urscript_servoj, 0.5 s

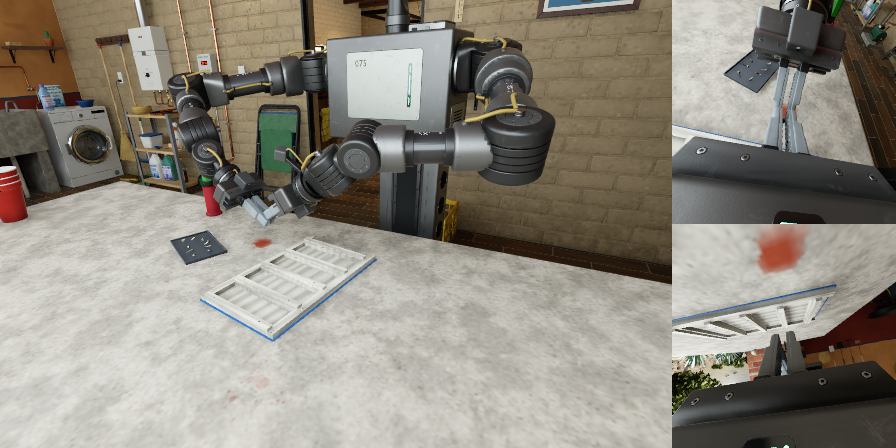R joints 83 45 -107 106 -22 17 -117, 501 -100 81, 1 82 -57, -100 1 0, 9. L joints 72 22 -86 99 -37 2 68, 501 -81 100, 0 -83 -56, -100 1 0, 6. Torso joints 656. Base. Camera 1031 457 388, -75 -52 -40, -56 83 -3
servoj([1.4504, 0.7801, -1.8727, 1.8459, -0.3810, 0.2997, -2.0403]) # right
rq_move(235) # right
servoj([1.2545, 0.3801, -1.4938, 1.7212, -0.6460, 0.0272, 1.1858]) # left
rq_move(241) # left
set_torso([0.656])
set_base([0.000, 0.000, 0.0000])

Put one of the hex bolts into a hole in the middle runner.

servoj([1.4543, 0.7883, -1.8726, 1.8500, -0.3838, 0.3045, -2.0414]) # right
servoj([1.2560, 0.3846, -1.4927, 1.7234, -0.6473, 0.0297, 1.1858]) # left
rq_move(255) # left
set_base([0.000, 0.000, 0.0004])
